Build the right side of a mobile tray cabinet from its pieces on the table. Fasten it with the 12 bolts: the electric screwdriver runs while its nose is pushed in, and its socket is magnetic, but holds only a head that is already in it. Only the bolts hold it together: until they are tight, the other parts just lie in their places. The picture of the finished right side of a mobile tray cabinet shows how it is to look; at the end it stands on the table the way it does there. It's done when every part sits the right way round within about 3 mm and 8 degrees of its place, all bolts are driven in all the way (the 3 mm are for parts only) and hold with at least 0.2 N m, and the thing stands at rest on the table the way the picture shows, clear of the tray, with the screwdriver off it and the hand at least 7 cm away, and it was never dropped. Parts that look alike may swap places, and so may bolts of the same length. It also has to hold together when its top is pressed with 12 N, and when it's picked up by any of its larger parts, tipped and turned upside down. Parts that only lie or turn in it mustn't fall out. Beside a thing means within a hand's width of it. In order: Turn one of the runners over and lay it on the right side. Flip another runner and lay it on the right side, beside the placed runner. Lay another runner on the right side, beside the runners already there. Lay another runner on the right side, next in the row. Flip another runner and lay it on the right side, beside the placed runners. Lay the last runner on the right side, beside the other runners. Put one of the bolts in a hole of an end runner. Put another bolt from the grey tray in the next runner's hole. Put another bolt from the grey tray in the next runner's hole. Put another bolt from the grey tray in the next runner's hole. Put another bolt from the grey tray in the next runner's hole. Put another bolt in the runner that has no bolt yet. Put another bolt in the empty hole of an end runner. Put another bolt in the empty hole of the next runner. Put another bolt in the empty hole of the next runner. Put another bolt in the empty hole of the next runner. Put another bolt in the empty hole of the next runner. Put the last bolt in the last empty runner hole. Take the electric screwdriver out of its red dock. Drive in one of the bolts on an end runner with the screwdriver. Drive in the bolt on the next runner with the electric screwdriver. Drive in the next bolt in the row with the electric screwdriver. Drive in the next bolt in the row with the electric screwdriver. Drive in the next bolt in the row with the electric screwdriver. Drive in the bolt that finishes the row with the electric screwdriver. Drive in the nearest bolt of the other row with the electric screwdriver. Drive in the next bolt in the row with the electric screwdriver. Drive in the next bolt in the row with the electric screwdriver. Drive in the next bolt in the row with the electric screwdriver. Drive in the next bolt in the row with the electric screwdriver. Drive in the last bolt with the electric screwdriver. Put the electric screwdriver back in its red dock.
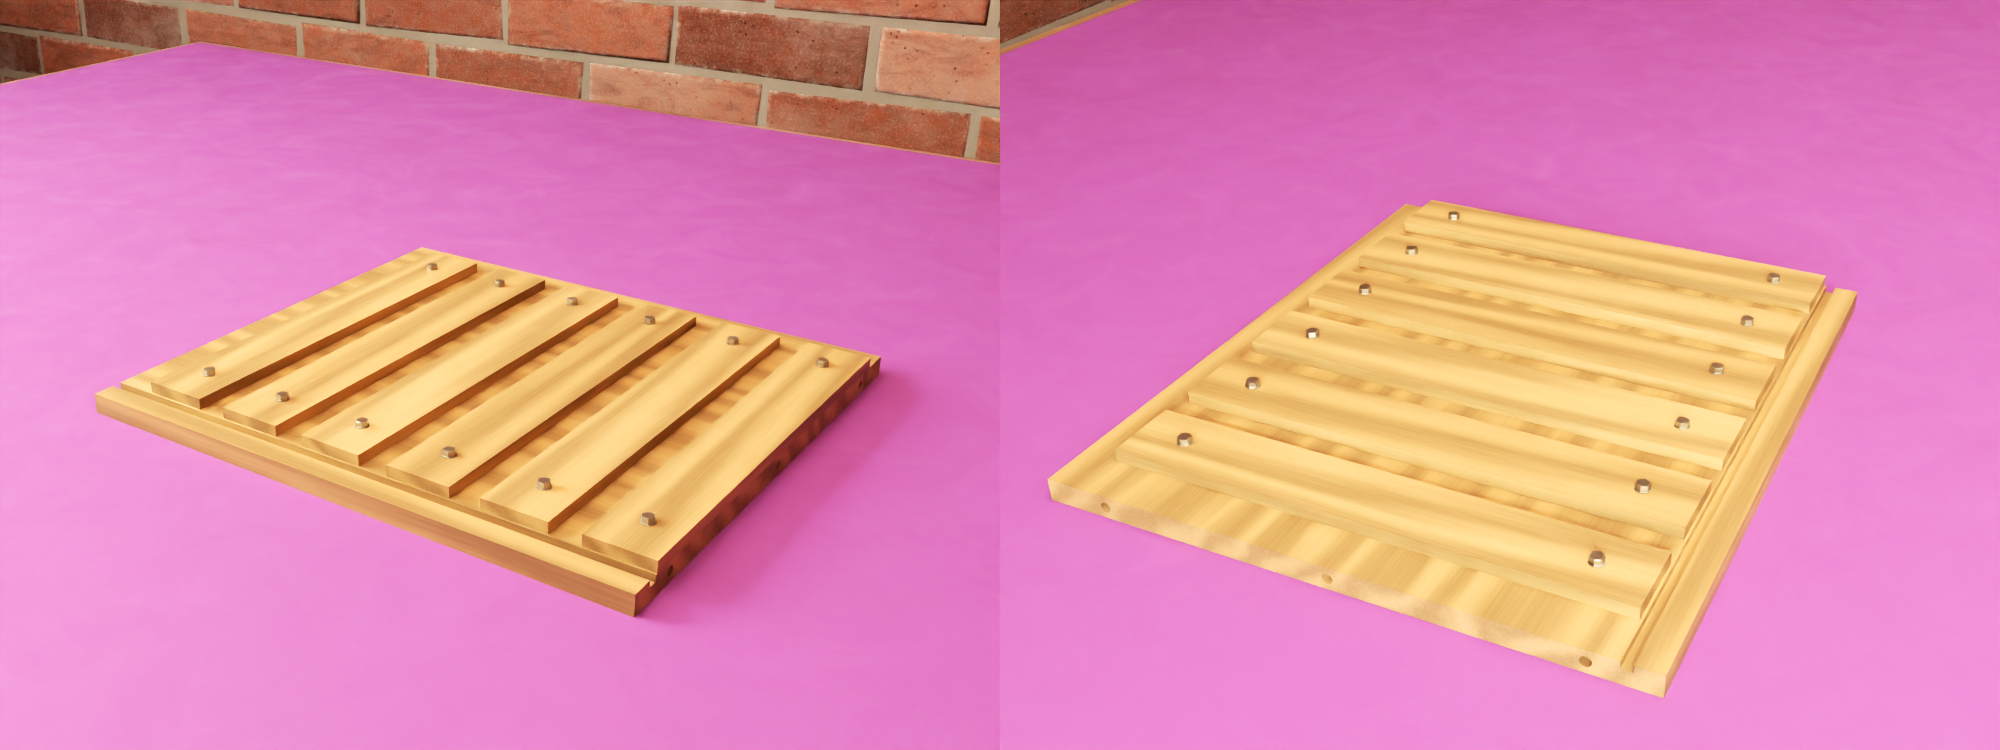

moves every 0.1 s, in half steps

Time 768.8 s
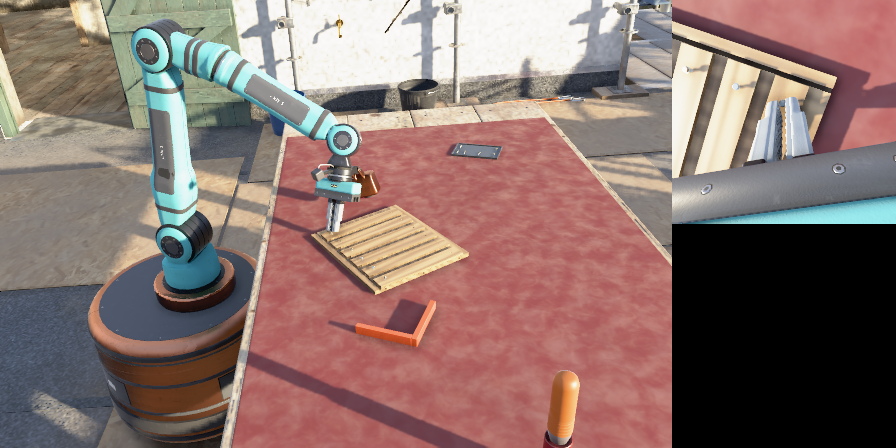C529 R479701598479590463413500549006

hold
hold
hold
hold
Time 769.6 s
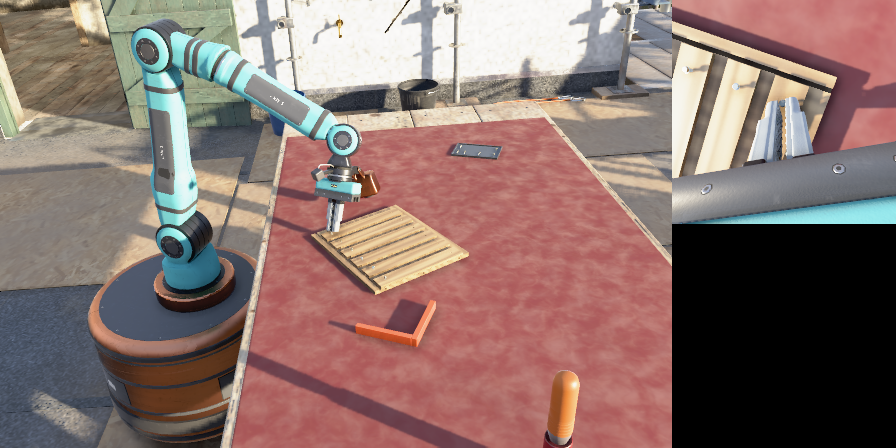C529 R479701598479590463413500549006

hold
hold
hold
hold
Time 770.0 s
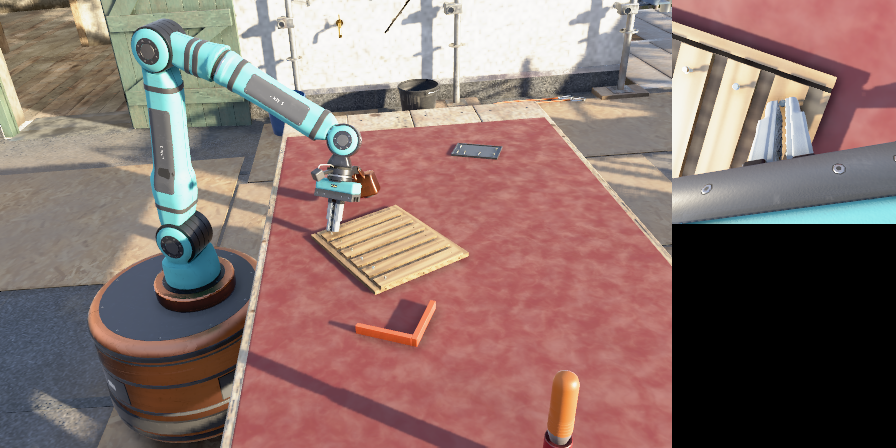C529 R479701598479590463413500549006

hold
hold
hold
hold
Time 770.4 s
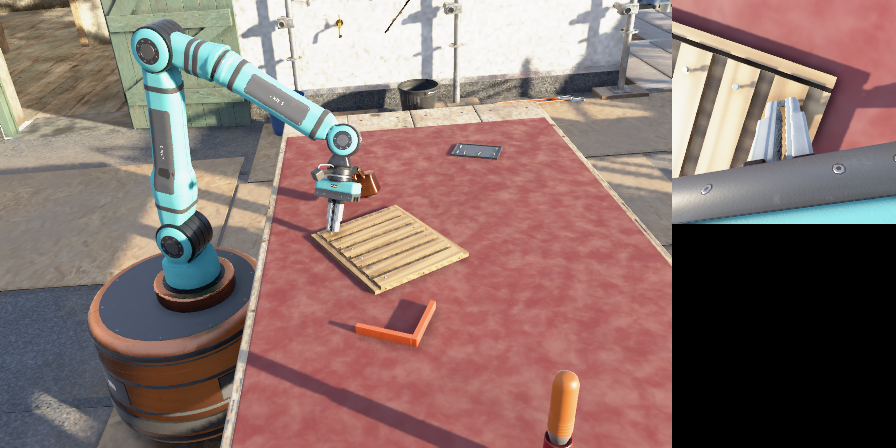C529 R479701598479591463413500549006

hold
hold
hold
hold
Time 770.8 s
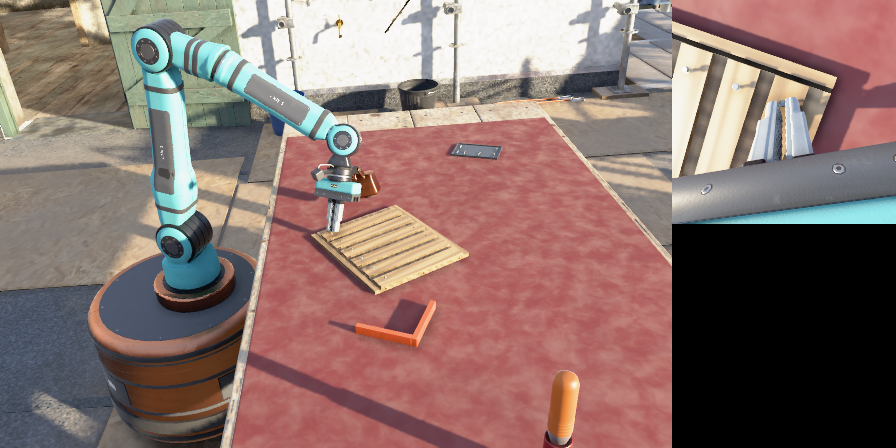C529 R479701598479591463413500549006

hold
hold
hold
hold
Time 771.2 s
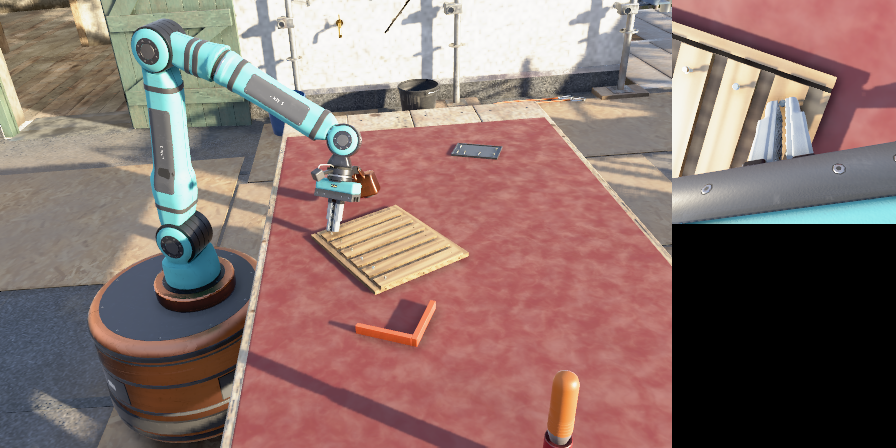C529 R479701598479591463413500549006

R500498500500500500515
R500498500500500500503
R498498501500500500496
hold
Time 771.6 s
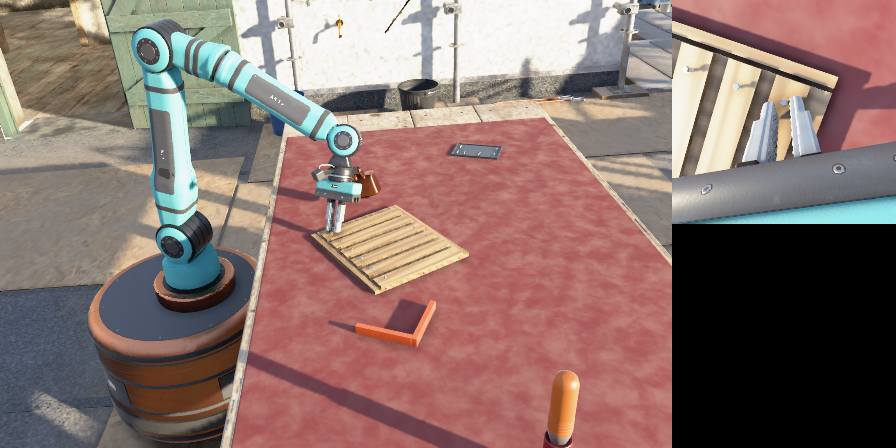C529 R480701598479590463413500549015

hold
hold
hold
R499488503
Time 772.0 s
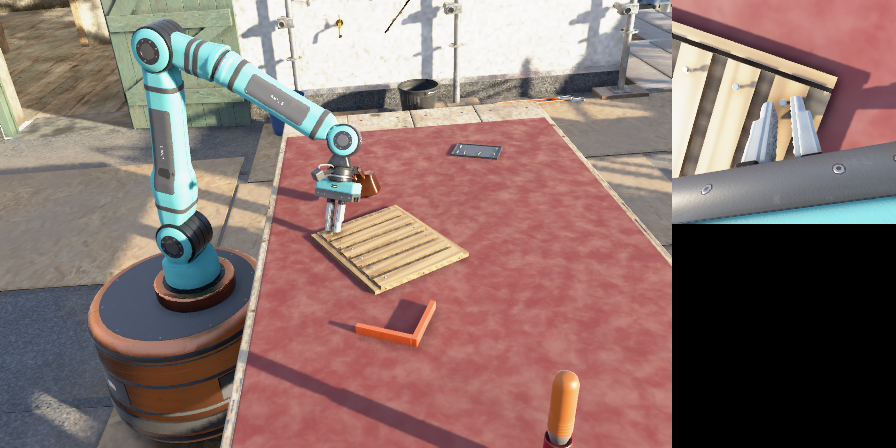C529 R480701598479591463413500549015

R503474505
R504460509
R505454511
R503462510
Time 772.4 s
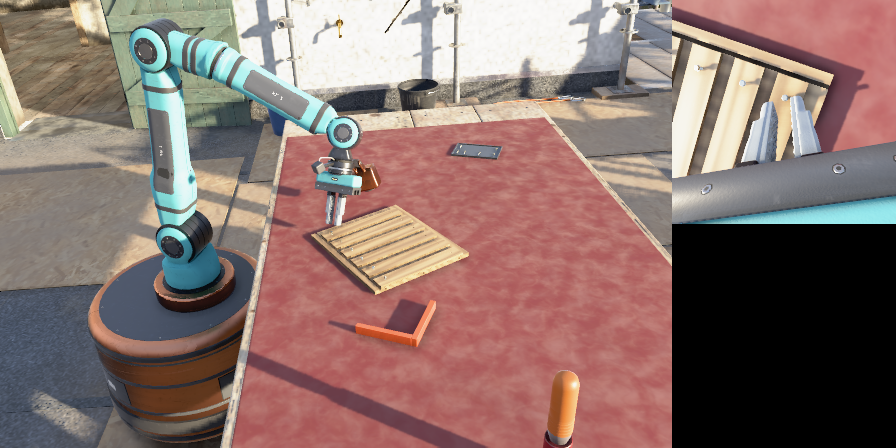C529 R480696599479591463413500549015

R501474506
R499484503
hold
hold
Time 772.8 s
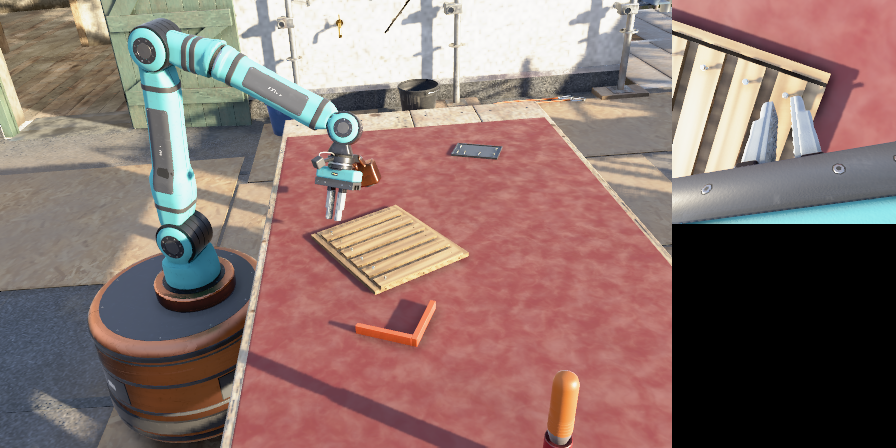C529 R481694599479591463413500549015

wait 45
R504498507499504498500
R508498516501510497500
R522498531503522496500
R536496545504532498500
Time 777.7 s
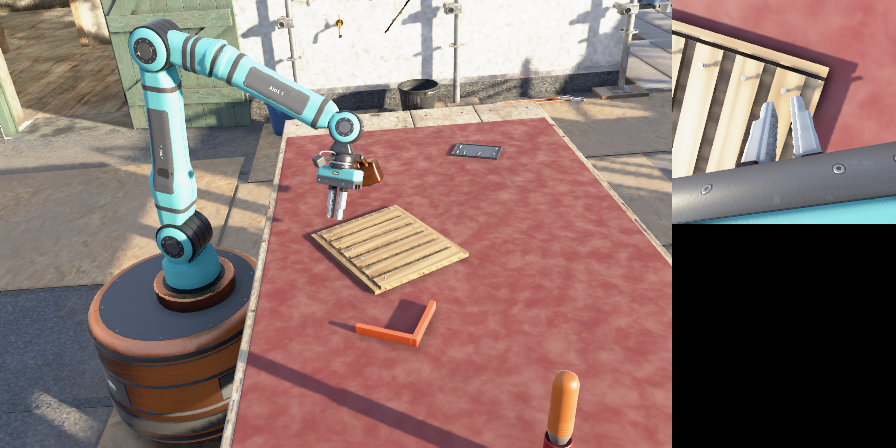C529 R481694600479591463414501551015

R546496558505540497500
R552496566505546497500
R554496569506548495500
R557496570505550493500
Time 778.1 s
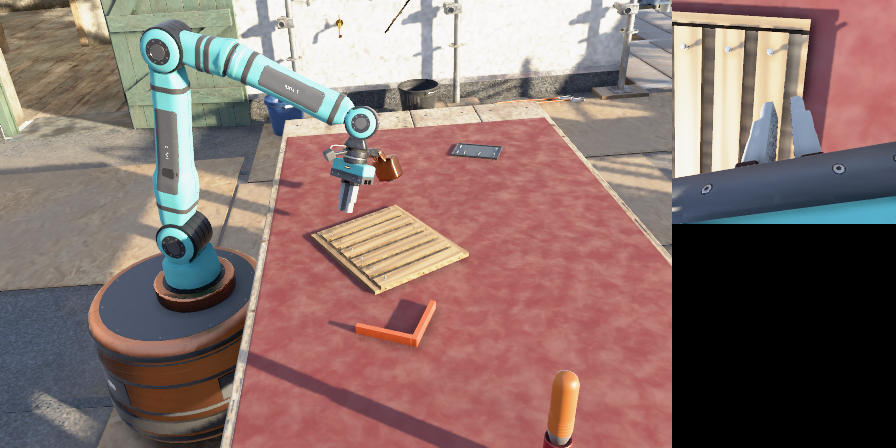C529 R489693610473592472429501571015

R560496571504550494500
R562494572504552494500
R562494572504552494500
R562496572504552494500
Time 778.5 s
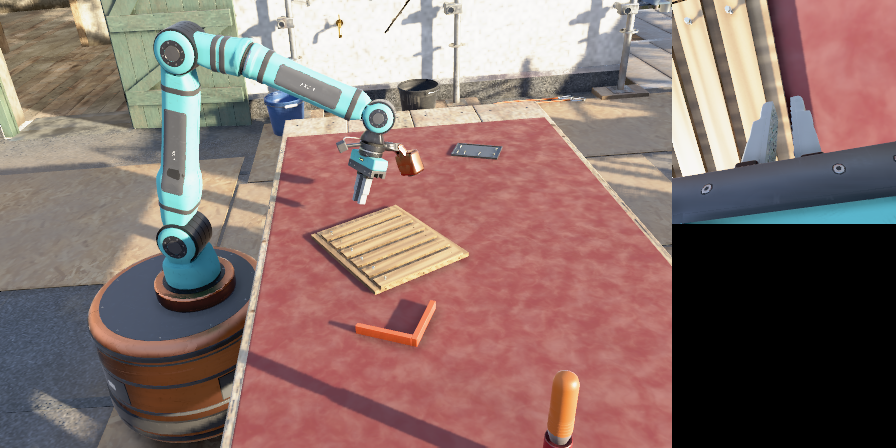C529 R499693621470594482452502587015

R558496572504552494500
R558496572503552492500
R557494570503550492500
R559494569503550492500
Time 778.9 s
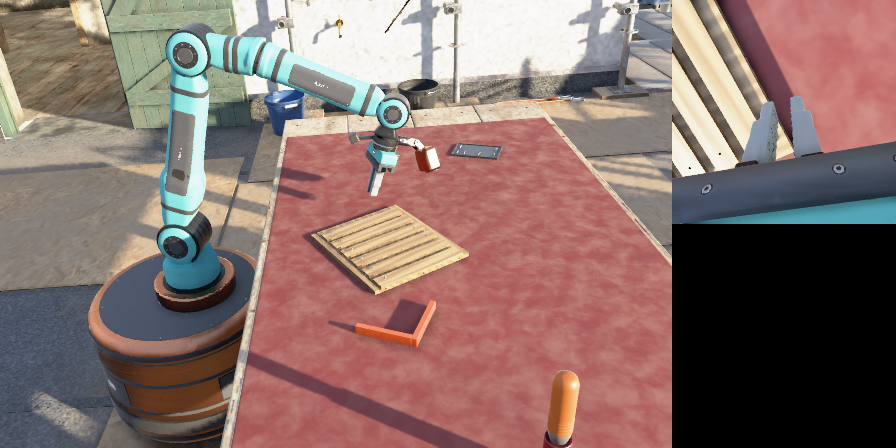C529 R508693632470595491478502598015

R558496567503550492500
R560498567501550493500
R557498566501548493500
R558498567501548493500
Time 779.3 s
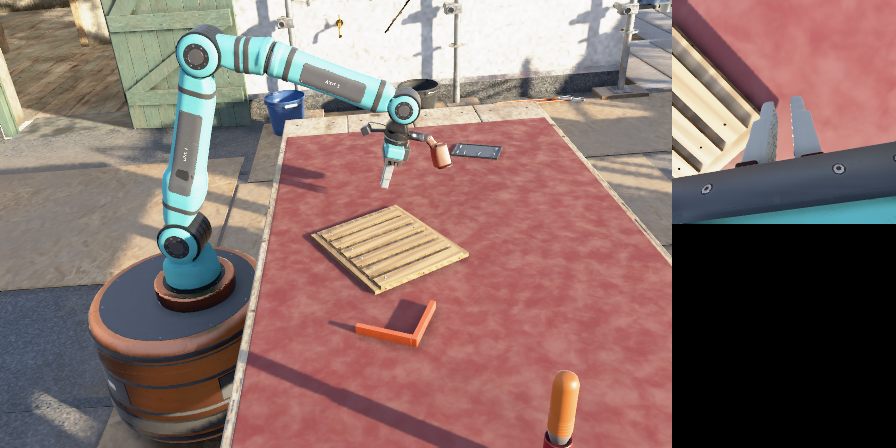C529 R516693641472596499502502600015

R558496567500548491500
R559496569498548492500
R560496571498548492500
R560498567499548494500
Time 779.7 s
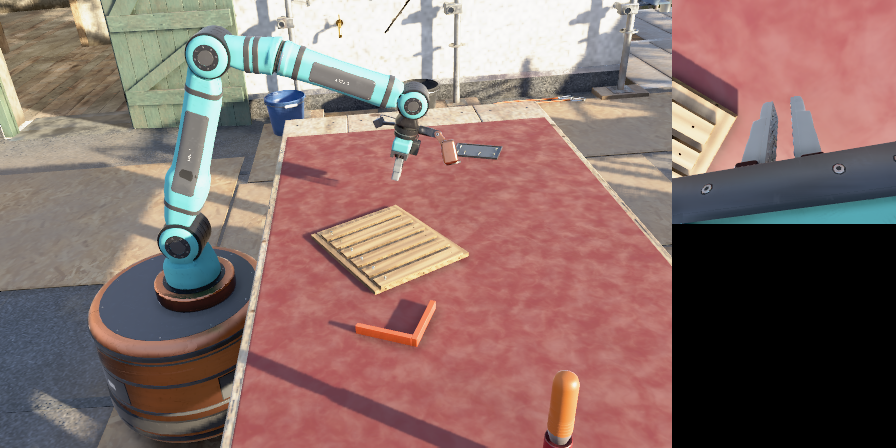C529 R526693653478597505530502595015

R562500567496550493500
R564502567496550493500
R567502567496550493500
R566500566496548493500
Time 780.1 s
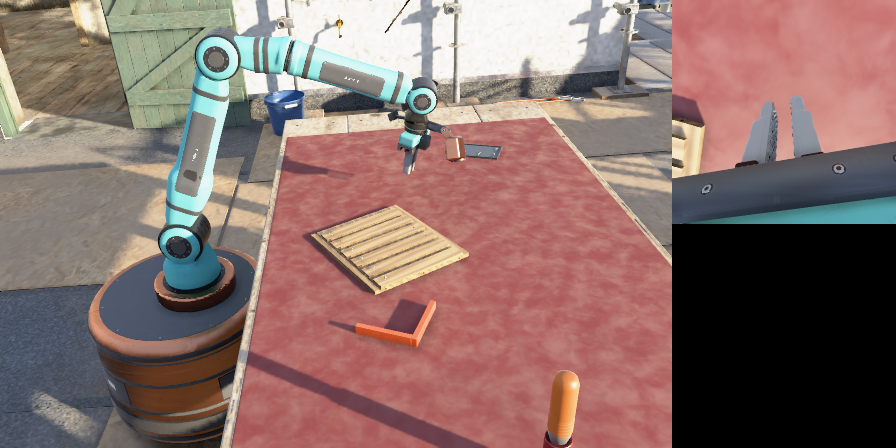C529 R536693663483598509555502584015

R565498564497548495500
R563498565497548495500
R561498566496548496500
R561498566495548494500
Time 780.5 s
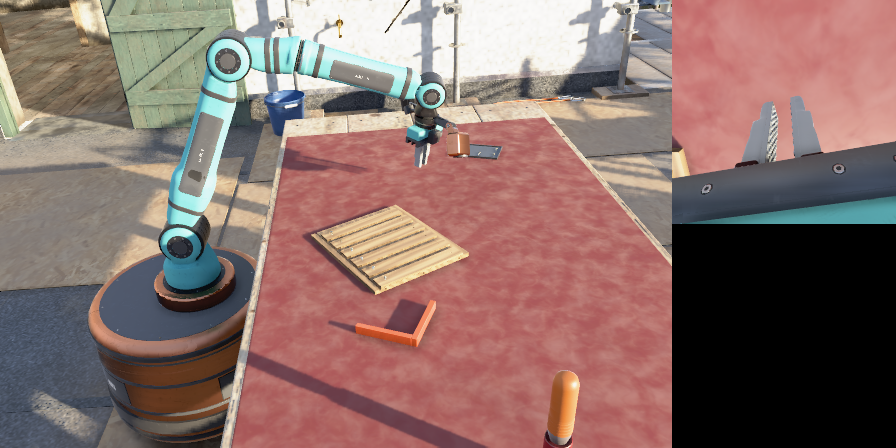C529 R545693672488599510572501569015

R560500567494548496500
R560502564494550496500
R560502564494550496500
R562504563494550496500
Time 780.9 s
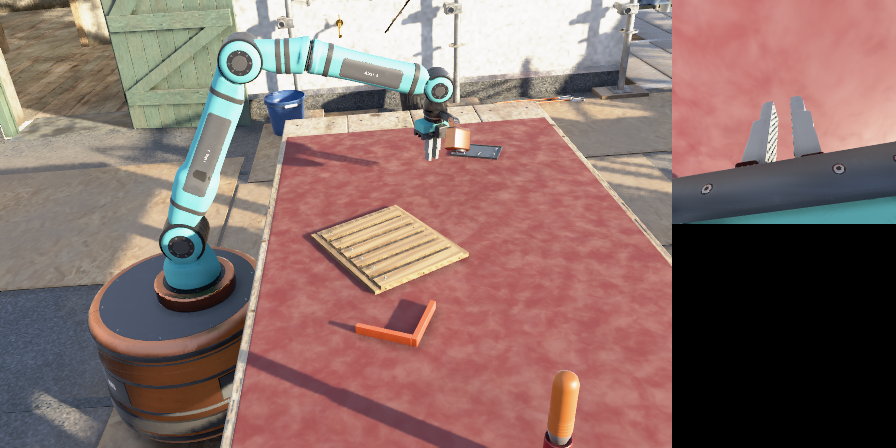C529 R556694684494599509590501544015

R560504564494552496500
R560506567494552496500
R560506567494552496500
R558506567494550496500
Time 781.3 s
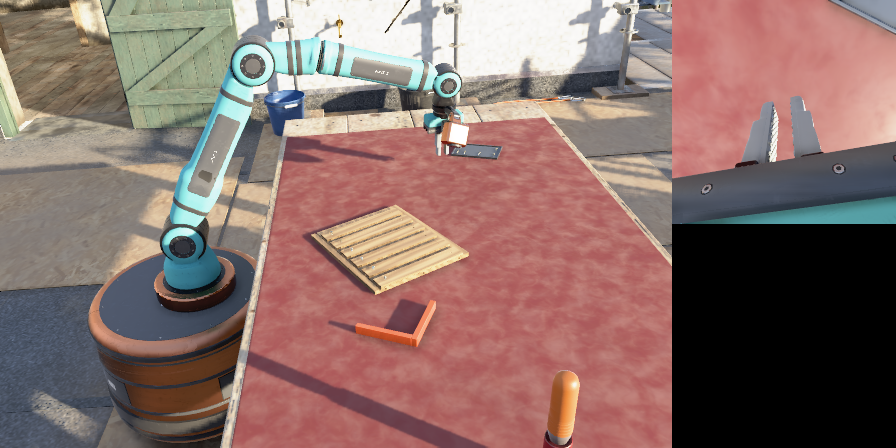C529 R564695693498600507598501521015

R559506565493550499500
R558508563493548499500
R557510561494548501500
R554510560494546501500
